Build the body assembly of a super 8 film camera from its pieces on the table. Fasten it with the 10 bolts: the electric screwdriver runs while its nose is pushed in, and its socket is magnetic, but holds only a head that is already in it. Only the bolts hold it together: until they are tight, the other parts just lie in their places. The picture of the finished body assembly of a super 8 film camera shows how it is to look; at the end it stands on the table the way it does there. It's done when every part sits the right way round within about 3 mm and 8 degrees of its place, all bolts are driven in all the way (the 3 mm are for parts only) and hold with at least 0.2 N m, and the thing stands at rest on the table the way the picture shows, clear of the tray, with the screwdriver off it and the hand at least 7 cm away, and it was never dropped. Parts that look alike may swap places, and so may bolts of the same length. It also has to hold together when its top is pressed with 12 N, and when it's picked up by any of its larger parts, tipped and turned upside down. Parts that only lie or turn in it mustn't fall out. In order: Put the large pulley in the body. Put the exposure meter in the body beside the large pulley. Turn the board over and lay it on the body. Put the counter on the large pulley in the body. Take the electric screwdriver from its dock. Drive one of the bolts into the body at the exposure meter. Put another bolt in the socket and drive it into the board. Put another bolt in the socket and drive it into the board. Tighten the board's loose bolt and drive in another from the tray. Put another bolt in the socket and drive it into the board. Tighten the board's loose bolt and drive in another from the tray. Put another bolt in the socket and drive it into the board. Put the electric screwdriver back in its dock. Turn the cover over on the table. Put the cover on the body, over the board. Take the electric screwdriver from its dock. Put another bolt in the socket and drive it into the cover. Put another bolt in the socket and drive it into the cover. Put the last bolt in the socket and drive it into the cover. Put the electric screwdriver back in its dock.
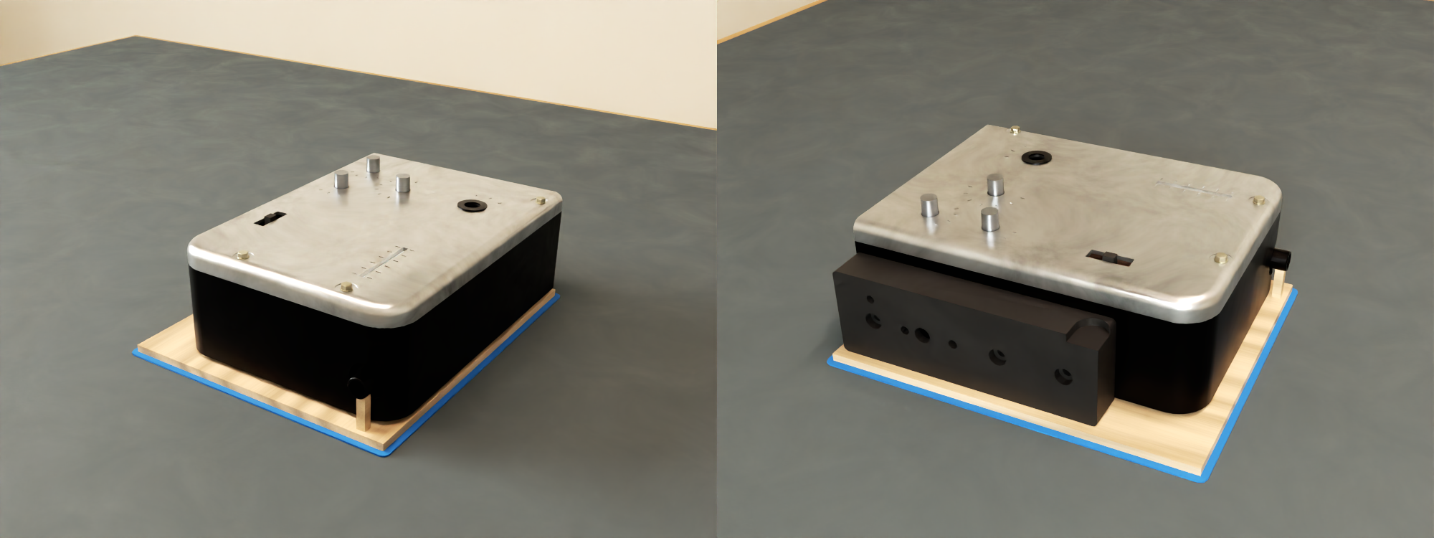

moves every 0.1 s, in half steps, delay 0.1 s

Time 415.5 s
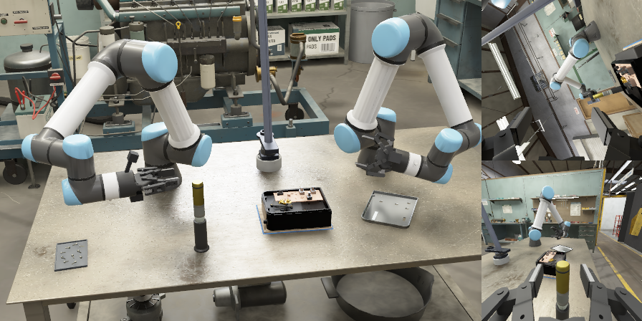C525 R447700639595501531531500405057 L593708708404473512471583453086

R498592506
R499586504
R499574502
R500556500
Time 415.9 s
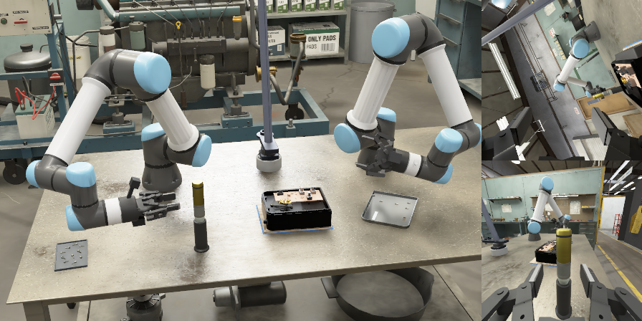C525 R446719640595500530530500405057 L593708708404473512471583453086

R500536500
R500516500
R500506500
hold
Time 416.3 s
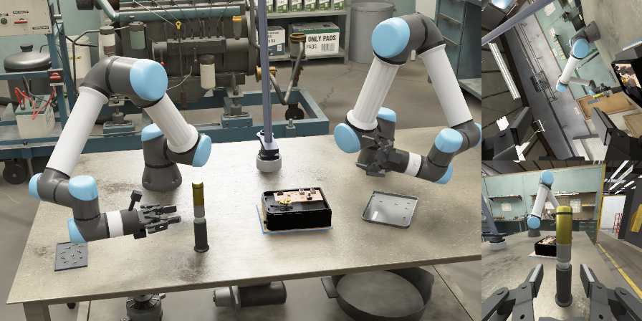C525 R446726640595501530530500405057 L593708708404473512471583453086

hold
hold
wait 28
R509500502
R519500505
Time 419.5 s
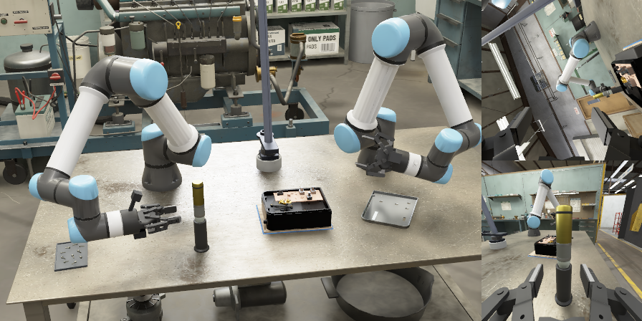C525 R446726640595501530530500405057 L593708708404473512471583453086

R535498510
R547498514
R550496513
R549498512
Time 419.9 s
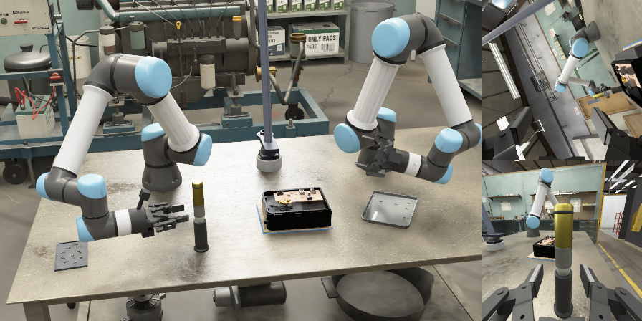C525 R455726642595501531531500405057 L593708708404473512471583453086

R543498510
R539500512
R528500509
R520500507
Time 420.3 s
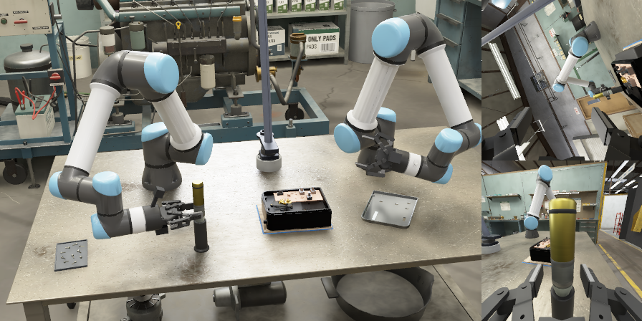C525 R464726645595501531531500405057 L593708708404473512471583453086

R510500503
hold
hold
R498500499500500500460
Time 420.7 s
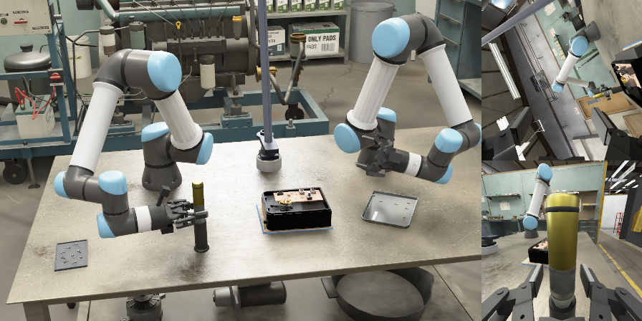C525 R466726645595501530530500405057 L593708708404473512471583453086

R500500500500500500460
R500500500500500500460
R500500503500500500490
R500500503500500500490
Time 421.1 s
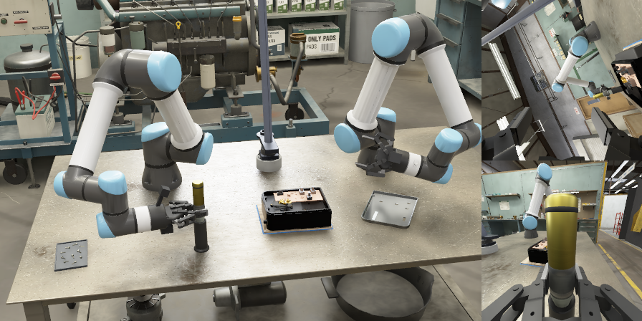C525 R466726645595501530530500405033 L593708708404473512471583453086

R500500503501500498490
hold
hold
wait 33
R502488501 L514504498
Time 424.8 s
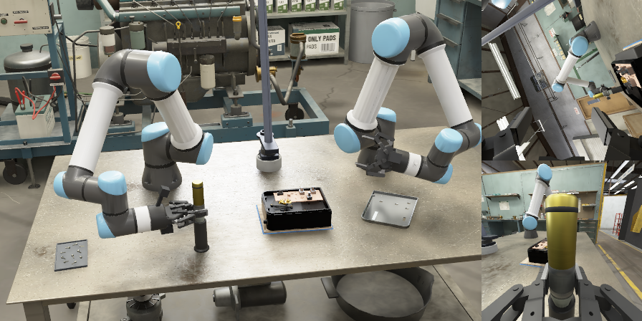C525 R466726645595501530530500405033 L593708708404473512471583453086

R502472501 L532510497
R502454501 L551510489505508494500
R500440503 L559504480509520485500
R502436501 L540488471515534474500
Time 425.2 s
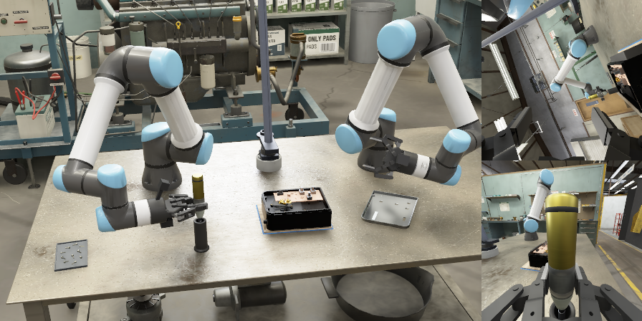C525 R466717645595501530530500405033 L603709705404478517473586458086

R503438500 L511474466521546463473
R501440498 L488464460523552454500
R501438498 L477458454522550451500
R500438497 L466456449519546446500
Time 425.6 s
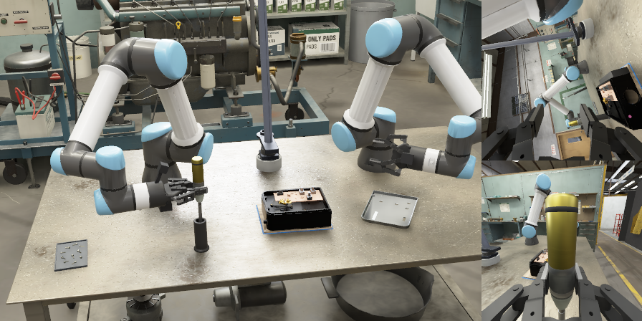C525 R467703645595501530530500405033 L603702697413503549492598479059

R500440497500498500500 L459458445517542442500
R512450514500494500500 L448460443511536440500
R530466533501488498500 L441462439505528441500
R548488549501482498500 L434462439500522442500
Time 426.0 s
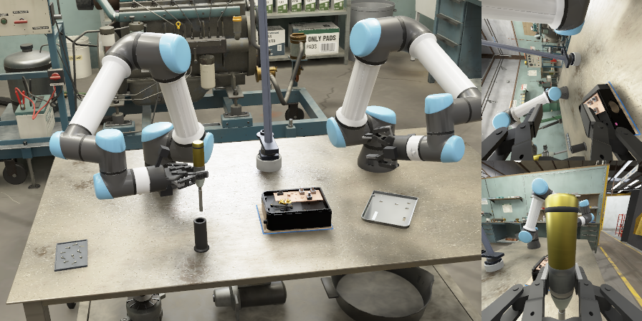C525 R468693647594502533533500406033 L595695686435529570526595485059

R556506558501476498500 L430464441496518444500
R557514564501474498500 L426468443492514448500
R553516566500474500500 L422470445488510450500
R544518564499476502500 L417470451484504455500
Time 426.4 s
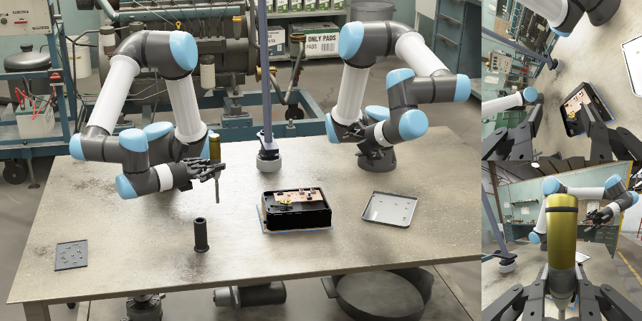C525 R482695662586500551551501414033 L577686671466557574564572473059

R534516557499480502500 L413468458483500459500
R525512542500486500500 L411470464481498463500
R516508525500492500500 L409474468477498464500
R507504510500496500500 L411474474476496469500
